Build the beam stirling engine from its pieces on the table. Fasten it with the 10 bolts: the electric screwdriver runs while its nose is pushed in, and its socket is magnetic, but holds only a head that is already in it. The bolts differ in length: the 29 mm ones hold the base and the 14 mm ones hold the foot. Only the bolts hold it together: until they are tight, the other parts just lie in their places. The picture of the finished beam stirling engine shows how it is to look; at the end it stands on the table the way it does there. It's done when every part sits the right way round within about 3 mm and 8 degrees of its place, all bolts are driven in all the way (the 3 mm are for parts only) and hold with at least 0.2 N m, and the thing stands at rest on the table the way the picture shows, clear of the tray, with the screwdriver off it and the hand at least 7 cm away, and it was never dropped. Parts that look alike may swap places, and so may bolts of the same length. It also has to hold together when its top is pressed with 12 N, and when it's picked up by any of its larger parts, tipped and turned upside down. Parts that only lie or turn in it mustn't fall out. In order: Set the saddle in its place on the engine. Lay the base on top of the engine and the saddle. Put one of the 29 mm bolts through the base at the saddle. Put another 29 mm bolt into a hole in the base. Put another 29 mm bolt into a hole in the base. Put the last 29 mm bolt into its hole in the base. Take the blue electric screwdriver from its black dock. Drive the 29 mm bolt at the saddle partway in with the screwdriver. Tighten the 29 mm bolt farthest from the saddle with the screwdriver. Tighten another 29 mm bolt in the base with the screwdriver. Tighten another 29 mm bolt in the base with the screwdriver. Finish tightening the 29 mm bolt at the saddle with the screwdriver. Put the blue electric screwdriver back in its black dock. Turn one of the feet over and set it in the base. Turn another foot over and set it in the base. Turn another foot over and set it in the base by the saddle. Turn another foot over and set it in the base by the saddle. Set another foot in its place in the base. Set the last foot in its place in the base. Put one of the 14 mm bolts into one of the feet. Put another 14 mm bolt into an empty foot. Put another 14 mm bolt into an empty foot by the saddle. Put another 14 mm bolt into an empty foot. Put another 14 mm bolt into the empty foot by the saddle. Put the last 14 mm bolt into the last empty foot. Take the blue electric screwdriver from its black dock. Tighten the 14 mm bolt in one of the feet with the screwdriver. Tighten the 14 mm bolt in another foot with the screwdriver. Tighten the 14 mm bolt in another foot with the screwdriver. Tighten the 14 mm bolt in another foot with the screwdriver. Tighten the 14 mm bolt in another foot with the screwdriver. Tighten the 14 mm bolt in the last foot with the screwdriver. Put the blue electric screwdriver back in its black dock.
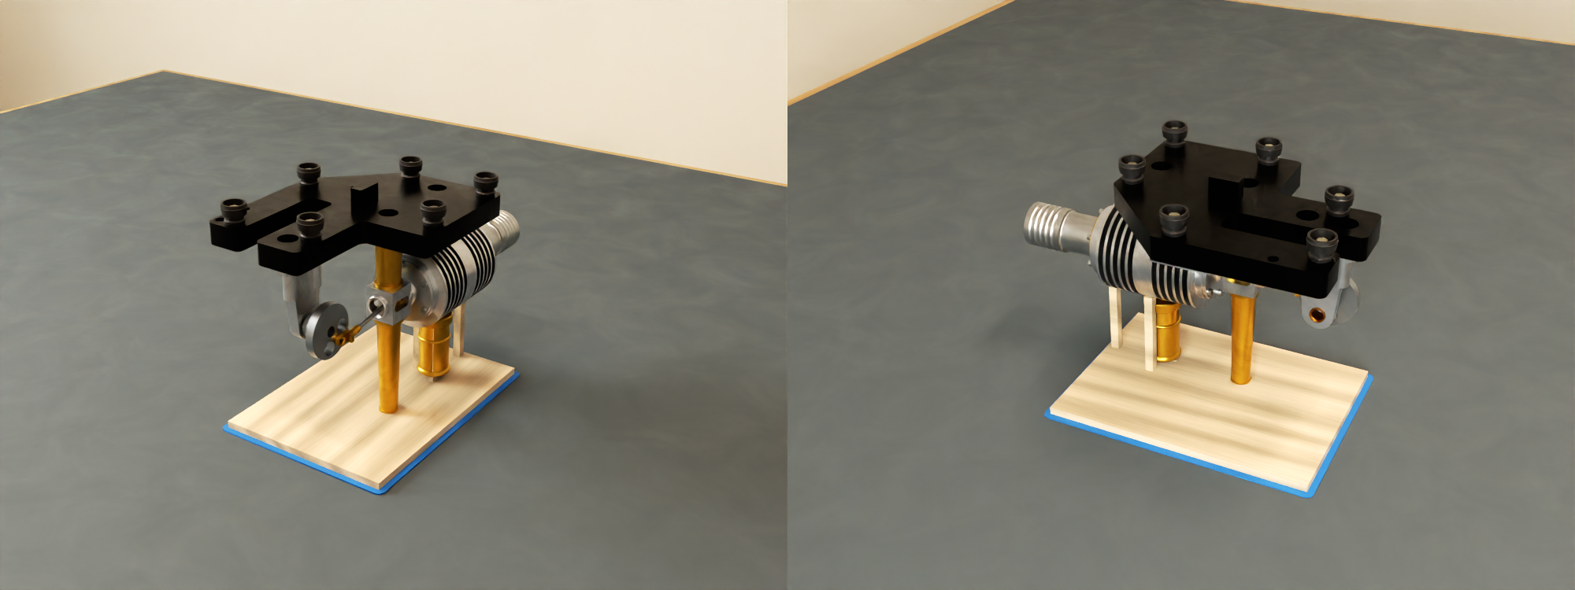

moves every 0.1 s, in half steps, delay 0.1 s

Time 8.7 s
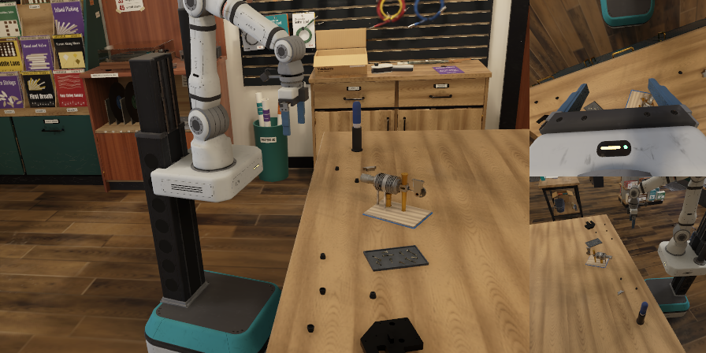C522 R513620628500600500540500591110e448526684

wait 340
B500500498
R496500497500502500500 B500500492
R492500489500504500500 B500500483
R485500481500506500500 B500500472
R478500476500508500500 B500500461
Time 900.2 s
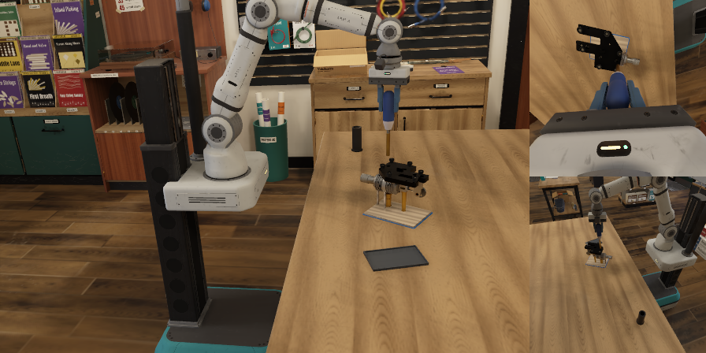C522 R585614634499600498409500542034e497536657

R518504520
R508504511
hold
hold
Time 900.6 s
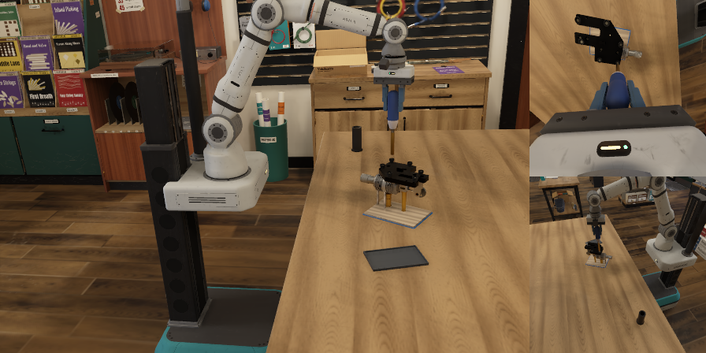C522 R589615638499600498411500545034e500537658

hold
hold
hold
hold
hold
R500498500
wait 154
R499498498
R498500496
R497502495
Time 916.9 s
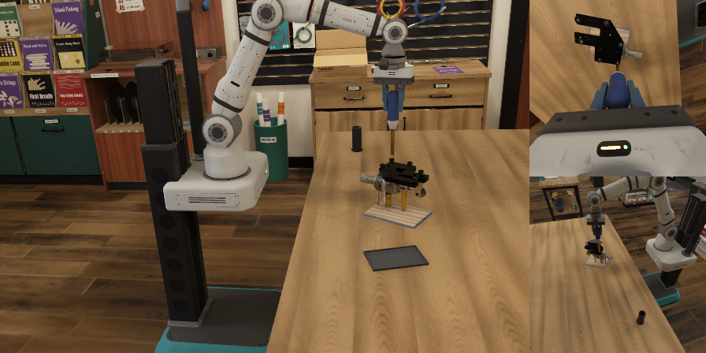C522 R589615638499600498411500545034e500537658

R497504495
R497502495
R495502496
R496500497
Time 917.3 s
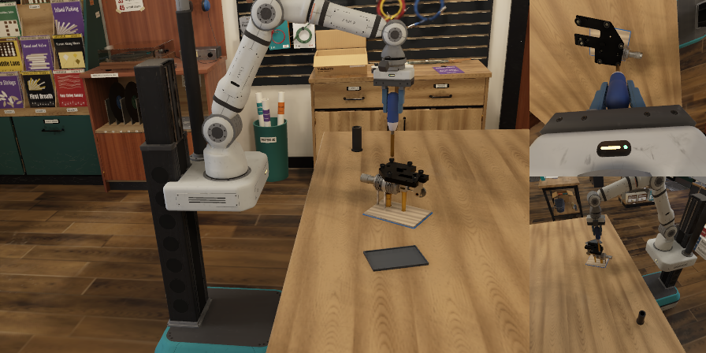C522 R588616637499600498411500545034e500537657

hold
R500498500
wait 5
R498500501
R498502501
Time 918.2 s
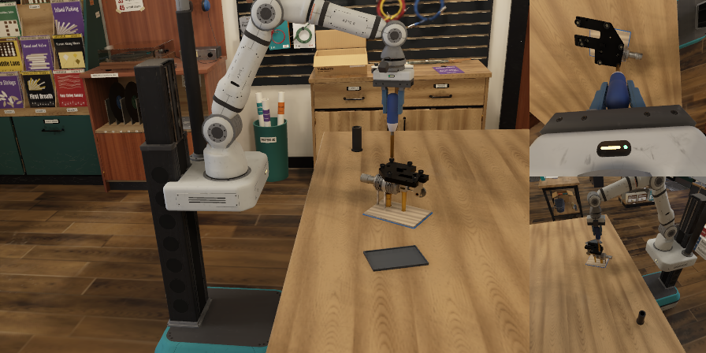C522 R588616637499600498411500545034e500537657

hold
R500500500
R500500500
R500502500
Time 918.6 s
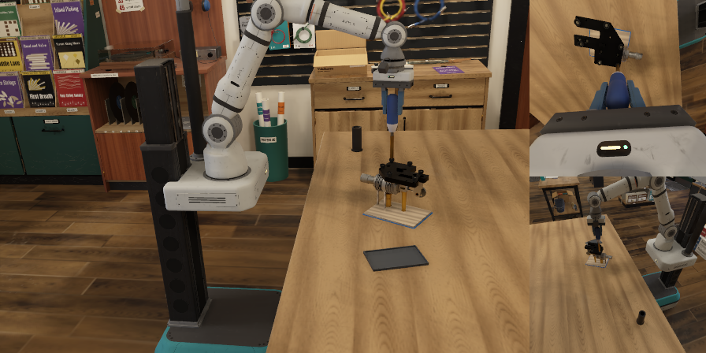C522 R588617637499600498411500545034e500537657

hold
R499500498
R500500500
hold
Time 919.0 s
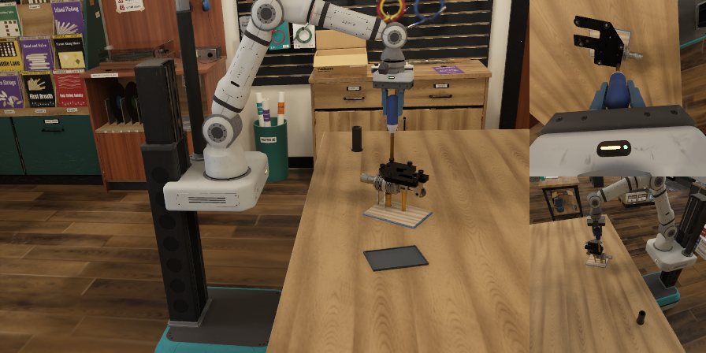C522 R588618637499600498411500545034e500537657

hold
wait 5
R499500498
hold
hold
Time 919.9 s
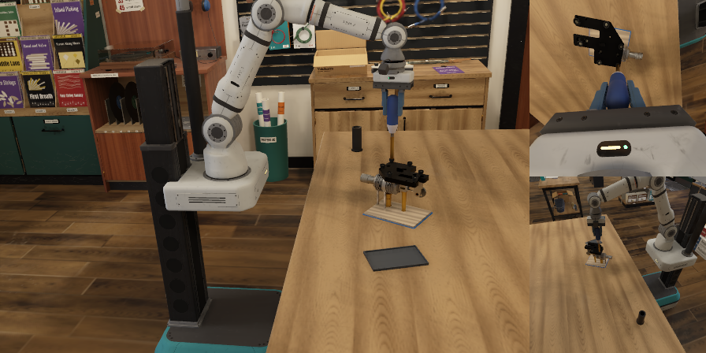C522 R588618637500600499411500545034e501537657

hold
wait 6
R498500501
hold
R499500503
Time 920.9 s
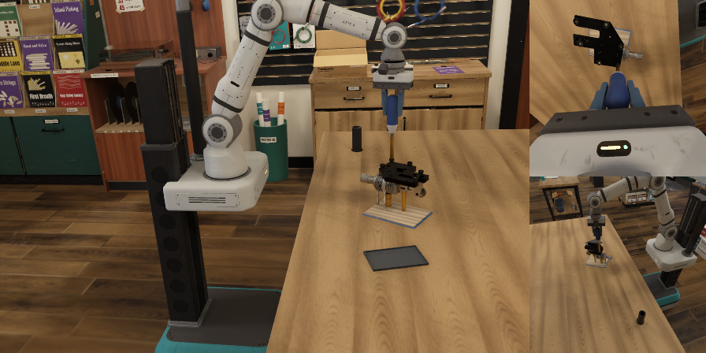C522 R588618637500600499411500545034e500537657

R499500503
hold
hold
hold
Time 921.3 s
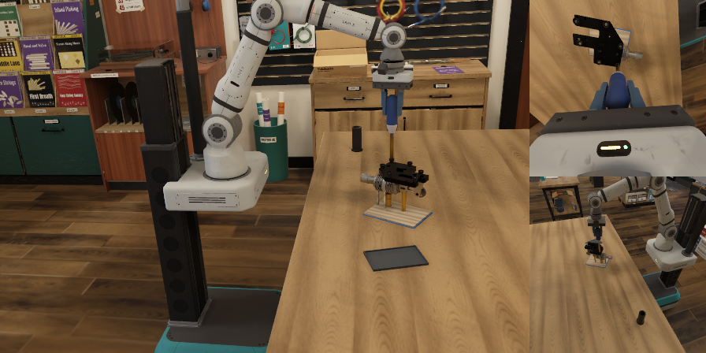C522 R588618637500600498411501545034e500537658

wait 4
R500498500
hold
R498496501
hold
hold
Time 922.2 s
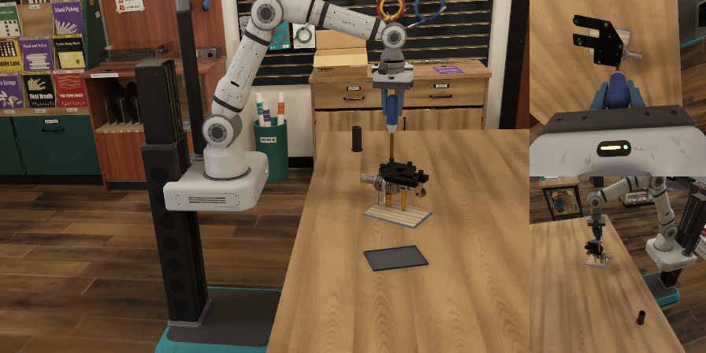C522 R588618637500600498411500545034e500537658

hold
hold
hold
R499498498
hold
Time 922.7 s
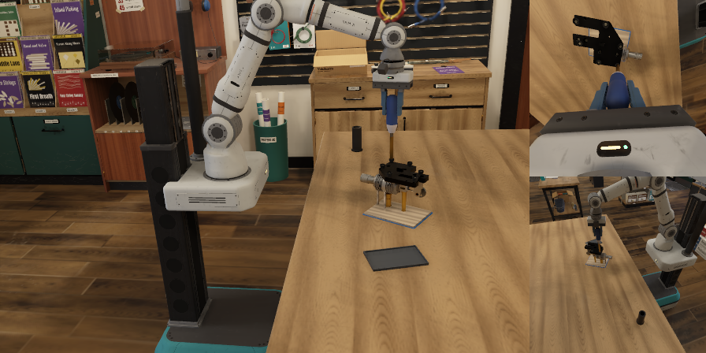C522 R588618637500600498411500545034e500537658

hold
hold
hold
hold
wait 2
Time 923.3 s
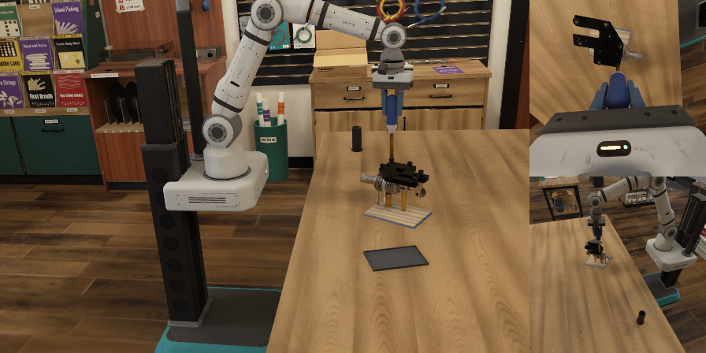C522 R588618637500600498411500545034e500537657

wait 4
R500500500
hold
hold
R498502501
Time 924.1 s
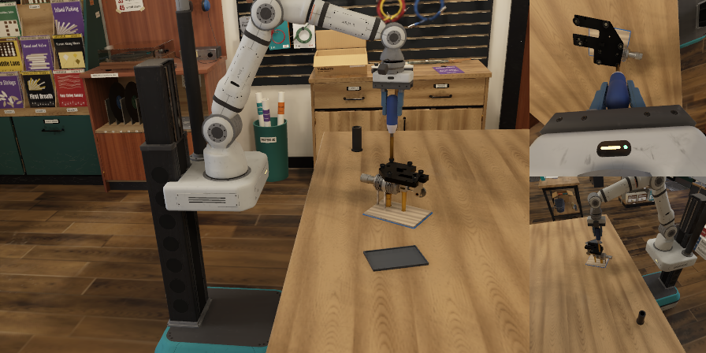C522 R588618637500600499411500545034e500537657

hold
hold
hold
hold
hold
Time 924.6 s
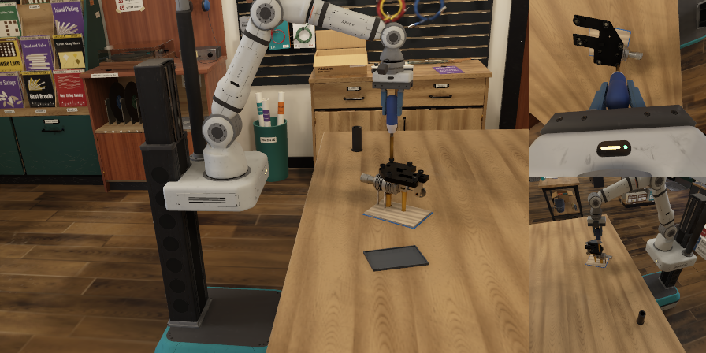C522 R588618637500600498411501545034e500537658

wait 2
R500504500
R500506500
hold
R500506500
hold
R500506500
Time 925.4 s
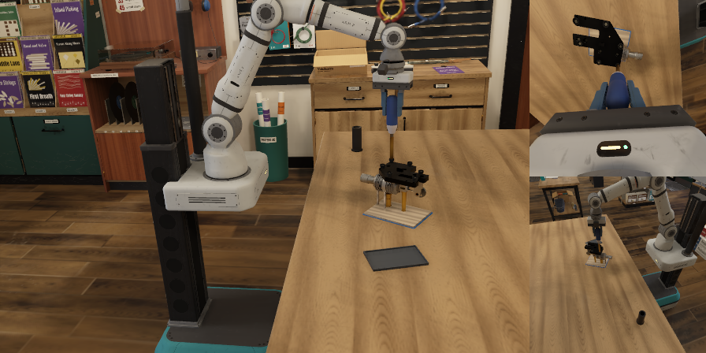C522 R588618637500600498411501545034e500537658

R499508498
hold
hold
hold
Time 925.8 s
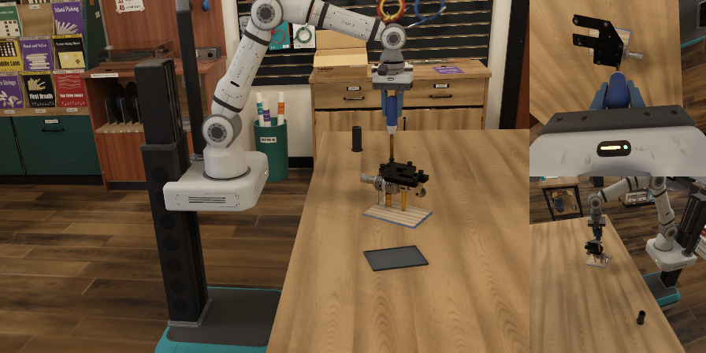C522 R588619637500600499411501545034e500537657

R500506500
hold
R500508500
hold
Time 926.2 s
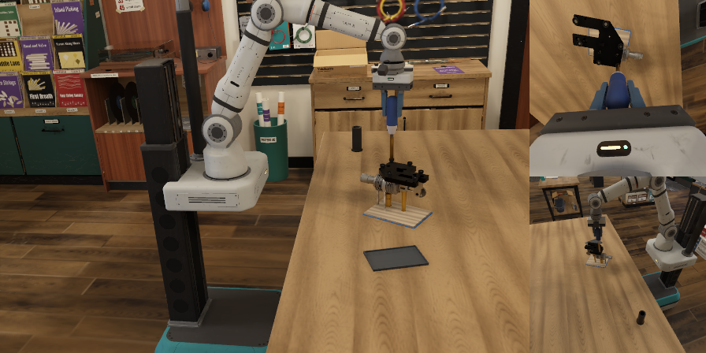C522 R588619637500600498411501545034e500537657

hold
hold
hold
R500508500
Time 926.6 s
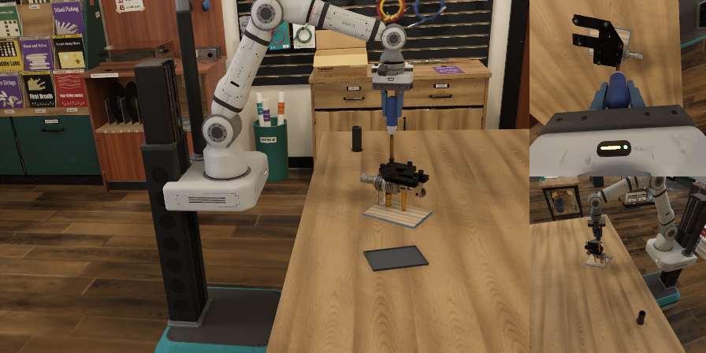C522 R588619637500600498411501545034e500537657

hold
hold
hold
hold
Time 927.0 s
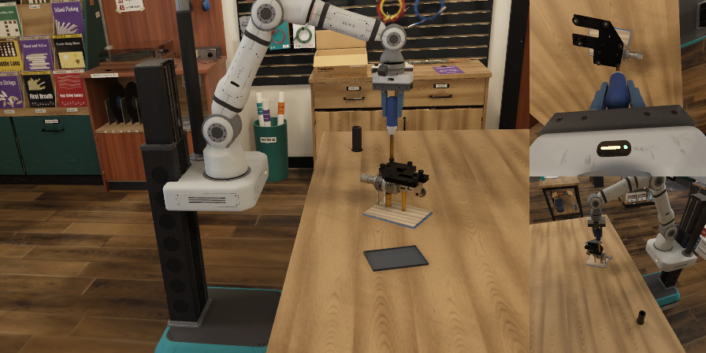C522 R588619637500600498411501545034e500537657

R500508500
hold
hold
hold
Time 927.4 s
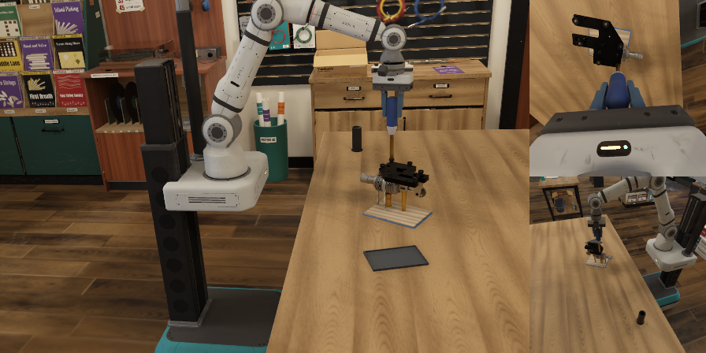C522 R588619637500600498411501545034e501537657

R499508498
hold
hold
R500508500
